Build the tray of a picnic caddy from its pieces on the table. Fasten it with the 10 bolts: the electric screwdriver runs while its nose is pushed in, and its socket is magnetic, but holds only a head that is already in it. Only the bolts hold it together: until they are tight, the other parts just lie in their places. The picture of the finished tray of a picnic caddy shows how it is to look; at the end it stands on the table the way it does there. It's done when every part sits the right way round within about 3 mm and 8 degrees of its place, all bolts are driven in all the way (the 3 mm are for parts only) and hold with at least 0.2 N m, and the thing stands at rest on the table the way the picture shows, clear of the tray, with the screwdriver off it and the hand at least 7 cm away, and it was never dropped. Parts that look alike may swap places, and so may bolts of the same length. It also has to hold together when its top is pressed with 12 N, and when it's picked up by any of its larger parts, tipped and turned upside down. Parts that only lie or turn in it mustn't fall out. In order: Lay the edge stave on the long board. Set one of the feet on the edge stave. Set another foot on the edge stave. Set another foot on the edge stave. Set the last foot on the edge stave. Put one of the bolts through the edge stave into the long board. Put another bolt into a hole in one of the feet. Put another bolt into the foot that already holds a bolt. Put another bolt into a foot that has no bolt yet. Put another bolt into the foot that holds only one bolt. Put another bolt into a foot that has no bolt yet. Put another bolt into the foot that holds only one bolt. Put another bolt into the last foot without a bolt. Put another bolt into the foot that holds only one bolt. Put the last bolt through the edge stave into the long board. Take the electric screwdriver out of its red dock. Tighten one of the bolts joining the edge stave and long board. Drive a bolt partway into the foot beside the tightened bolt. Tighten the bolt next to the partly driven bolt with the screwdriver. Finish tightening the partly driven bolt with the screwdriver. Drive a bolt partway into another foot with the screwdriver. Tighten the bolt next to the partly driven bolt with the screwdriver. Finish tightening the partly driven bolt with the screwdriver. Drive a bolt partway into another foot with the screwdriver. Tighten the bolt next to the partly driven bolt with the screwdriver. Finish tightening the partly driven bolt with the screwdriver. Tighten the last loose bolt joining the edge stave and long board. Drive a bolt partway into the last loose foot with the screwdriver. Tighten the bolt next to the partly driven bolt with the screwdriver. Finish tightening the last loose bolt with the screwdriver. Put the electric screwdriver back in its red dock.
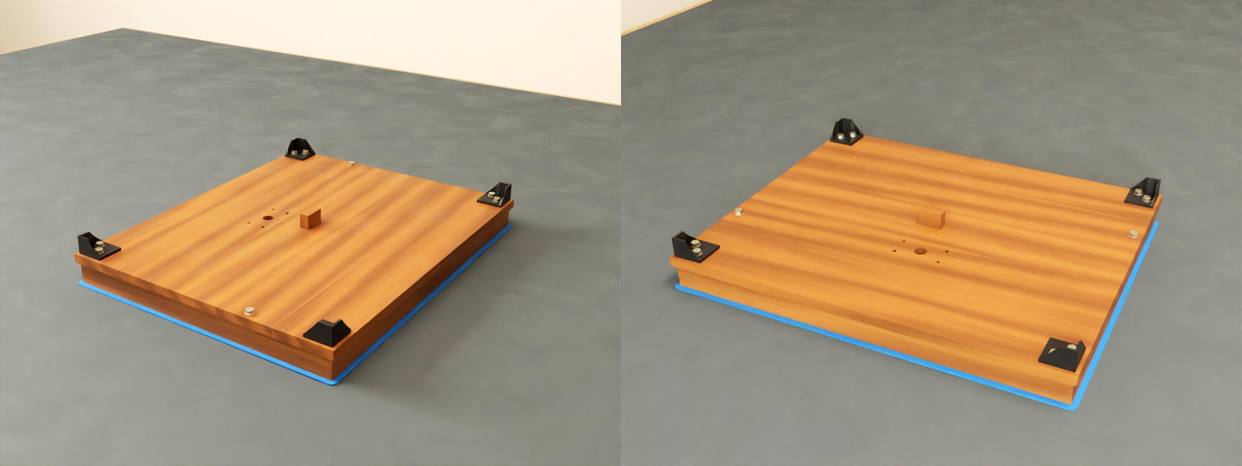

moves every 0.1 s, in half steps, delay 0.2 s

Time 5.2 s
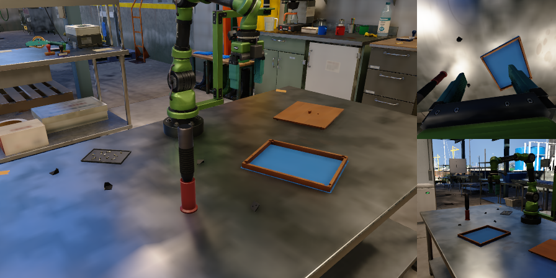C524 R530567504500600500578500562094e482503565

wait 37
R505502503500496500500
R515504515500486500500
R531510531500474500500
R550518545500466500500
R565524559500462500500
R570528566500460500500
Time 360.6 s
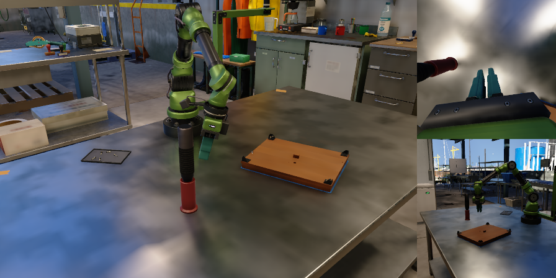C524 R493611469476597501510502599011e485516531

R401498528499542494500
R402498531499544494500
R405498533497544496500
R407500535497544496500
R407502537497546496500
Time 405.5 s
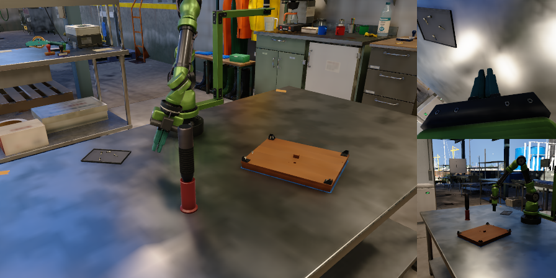C524 R455616493463592491592538506006e487507551

R422502530481554496500
R425504533483554497500
R428504537483554497500
R430504540481554498500
R433504542481554498500
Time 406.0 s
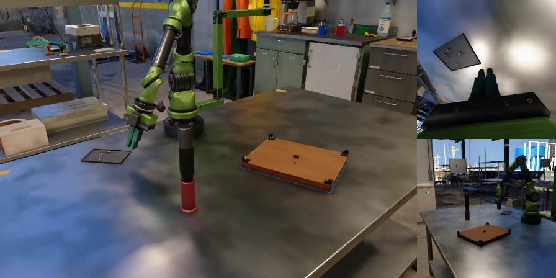C524 R431617503463593494581529449006e481506550

R437504541481556498500
R439506543481556498500
R443508544482556500500
R447510543482556500500
R455514539482554500500
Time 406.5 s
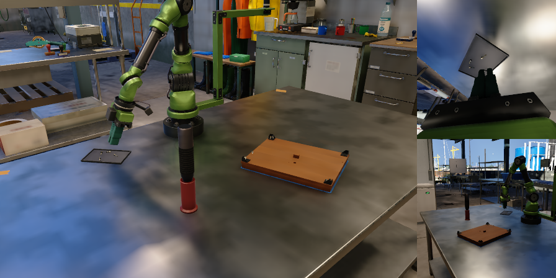C524 R415619514463593496547515413006e477507548

R462516534484550499500
R474522523488540500500
R486528513492526500500
R495524507496514499500
R498512502498504500500
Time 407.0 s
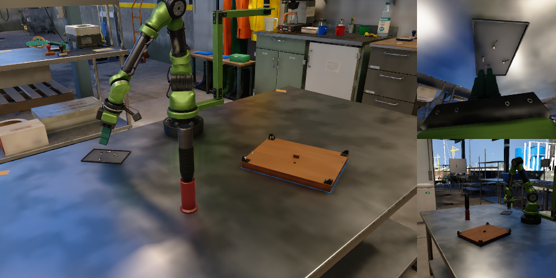C524 R405624523463593499504501400006e472509542

R500504500
hold
hold
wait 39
R500502500500502500500
R502512502500510500500
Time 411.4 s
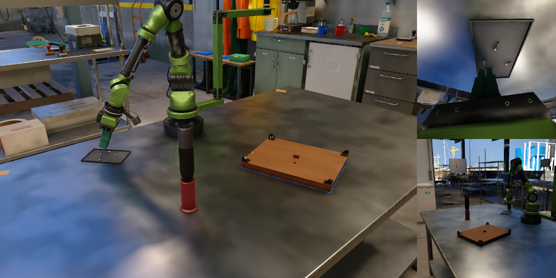C524 R405626524463593499500499400006e470510540

R503522504502518500500
R501520504502514500500
R500514502500506500500
R500510500
R500506500
